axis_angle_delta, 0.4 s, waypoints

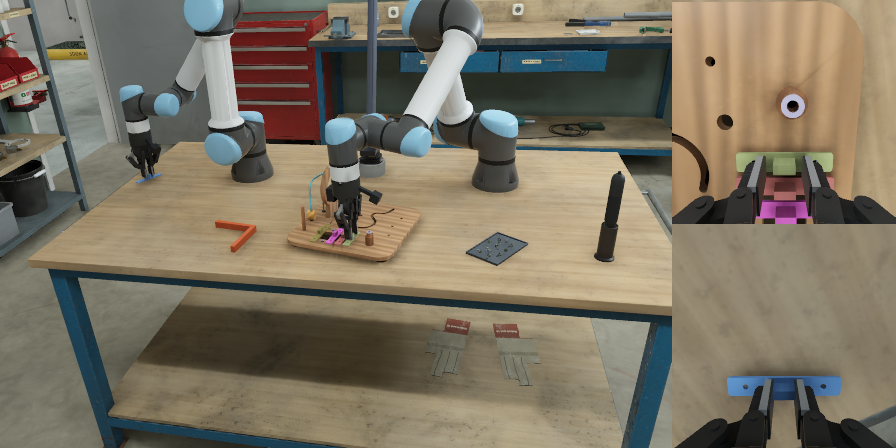R 153 -776 42, 0 0 -100, 87 -49 0, 17. L 532 29 57, 1 6 -100, 98 -22 0, 30. Camera 1915 318 796, -87 -21 -46, -21 98 -5

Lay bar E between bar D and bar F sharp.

right position: 3.8 3.8 2.8; rotation: -0.10 -0.03 0.99 2.1; gripper: 1.0
left position: 0.1 1.5 3.6; rotation: -0.22 -0.29 0.93 4.4; gripper: 6.4
